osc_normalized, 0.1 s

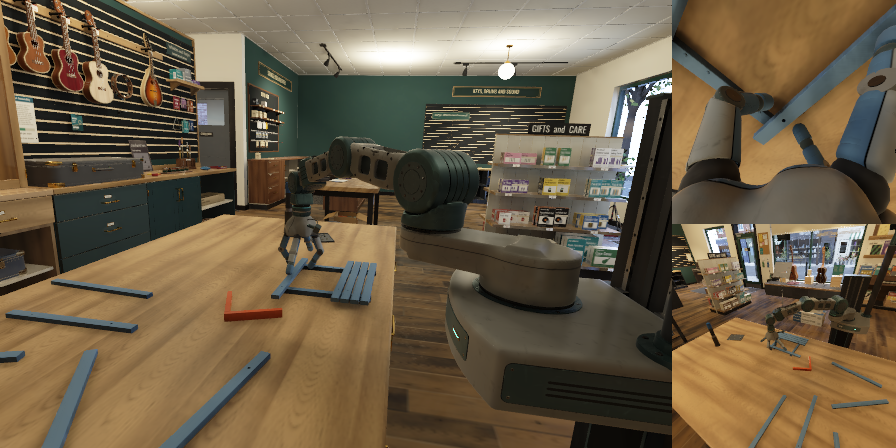R 561 -480 28, 0 0 -100, 100 -1 0, 44, tips 0 -32 157, 124 0 138, 0 31 157, -124 0 138. Base. Camera 277 583 398, 16 -96 -21, -99 -17 4

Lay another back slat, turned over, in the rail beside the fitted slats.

[-0.004, 0.007, -0.001, 0.000, 0.000, 0.000, 0.55, 0.000, 0.000, 0.000, 0.000, 0.000, 0.000, 0.000, 0.000, 0.000, 0.000, 0.000, 0.000, 0.000, 0.000, 0.000]
